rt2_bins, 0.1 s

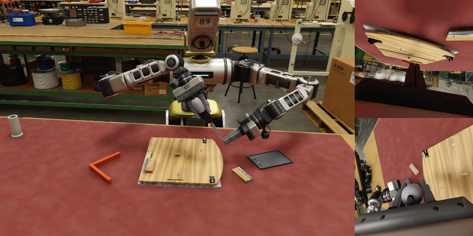R 472 -24 214, 42 49 -76, -8 -82 -57, 33. L 463 71 95, 5 -82 -58, 100 4 3, 2. Base. Camera 1408 -137 628, -91 2 -42, 2 100 0

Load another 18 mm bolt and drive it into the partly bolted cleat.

0 128 128 128 128 128 128 201 129 128 130 128 128 128 255 128 128 128
